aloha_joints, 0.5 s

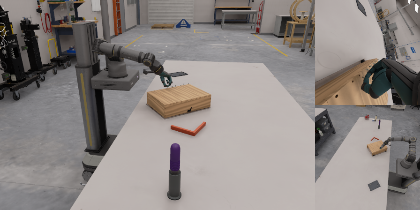R joints 100 68 80 104 -42 42 -76, 464 -226 99, 29 -22 -93, 59 81 0, 0, tips 14 34 90, 16 44 92, 6 37 57. Torso joints 486. Base. Camera 664 -1666 607, -17 90 -40, 98 18 -1
[1.739, 1.179, 1.403, 1.814, -0.729, 0.725, -1.334, 0.00, 0.014, 0.034, 0.090, 0.016, 0.044, 0.092, 0.006, 0.037, 0.057, 0.486, 0.000, 0.000, 0.000]

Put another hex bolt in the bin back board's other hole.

[1.708, 1.188, 1.388, 1.775, -0.706, 0.774, -1.323, 0.01, 0.014, 0.035, 0.090, 0.016, 0.042, 0.090, 0.006, 0.037, 0.058, 0.486, 0.000, 0.000, 0.000]
